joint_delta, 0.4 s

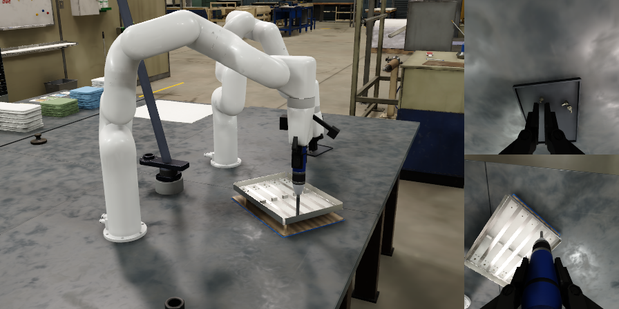R joints 42 8 -15 109 2 63 22, 508 -92 981, 1 0 -100, 8 -100 0, 38. L joints -45 5 2 151 -2 18 -155, 345 597 798, 7 8 -99, -91 40 -4, 8. Camera 911 -1338 1432, -42 85 -32, 90 44 -1

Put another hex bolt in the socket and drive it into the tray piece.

R499500500509501491499464 L500500500500500500500501
